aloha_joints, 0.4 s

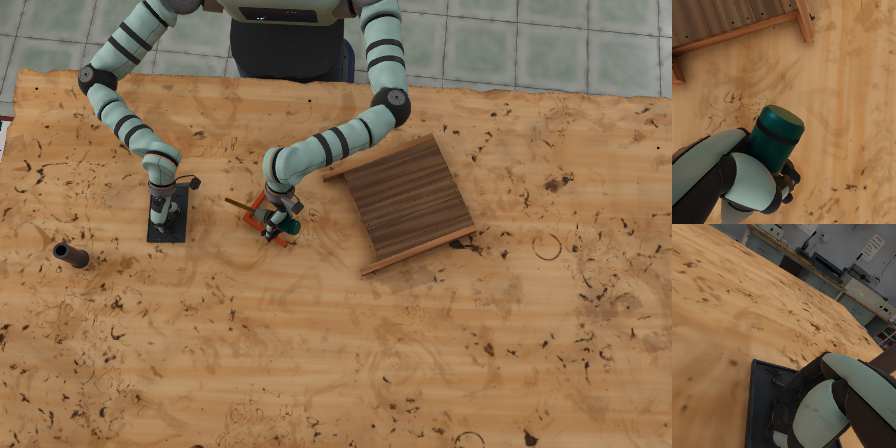R joints 72 61 -43 99 70 -95 110, 678 -247 0, 10 19 -98, 88 -48 0, 0, tips 15 32 90, 16 43 91, 6 37 62. L joints 111 38 -62 72 -135 96 -12, 732 11 152, 74 -51 -43, 26 -37 89, 0, tips 14 -44 99, 19 -44 104, 4 -34 99. Torso joints 82. Base. Camera 1035 175 1466, -25 -1 -97, -5 100 1
[1.929, 0.660, -1.075, 1.248, -2.357, 1.668, -0.206, 0.00, 0.014, -0.044, 0.099, 0.019, -0.044, 0.104, 0.004, -0.034, 0.099, 1.257, 1.062, -0.752, 1.729, 1.226, -1.657, 1.925, 0.00, 0.015, 0.032, 0.090, 0.016, 0.043, 0.091, 0.006, 0.037, 0.062, 0.082, 0.000, 0.000, 0.000]

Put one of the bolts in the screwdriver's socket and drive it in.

[1.931, 0.660, -1.075, 1.248, -2.355, 1.672, -0.208, 0.00, 0.026, -0.060, 0.089, 0.016, -0.028, 0.095, 0.004, -0.034, 0.098, 1.264, 1.066, -0.749, 1.732, 1.239, -1.667, 1.927, 0.00, 0.015, 0.034, 0.089, 0.016, 0.042, 0.091, 0.006, 0.037, 0.060, 0.082, 0.000, 0.000, 0.000]
